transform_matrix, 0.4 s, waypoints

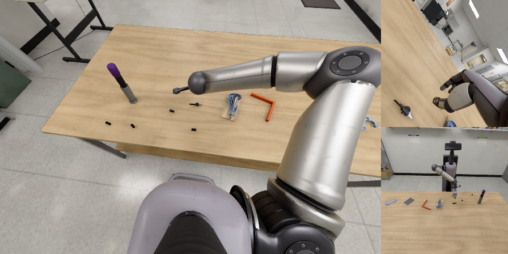R 538 29 123, 20 -6 -98, 98 5 20, 11, tips 13 23 104, 13 56 106, 5 37 62, -9 34 55. Base. Head 8 64. Camera 112 8 572, 43 6 -90, 14 -99 0
matrix: -0.040 0.979 0.202 0.538 0.997 0.053 -0.062 0.029 -0.072 0.199 -0.977 0.123; gripper: 0.011; thumb: 0.013 0.023 0.104; index: 0.013 0.056 0.106; middle: 0.005 0.037 0.062; ring: -0.009 0.034 0.055
base: 0.000 0.000 0.000
head: 0.138 1.117

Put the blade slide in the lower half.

matrix: -0.056 0.974 0.218 0.533 0.998 0.055 0.013 0.014 0.001 0.219 -0.976 0.116; gripper: 0.012; index: 0.012 0.056 0.105
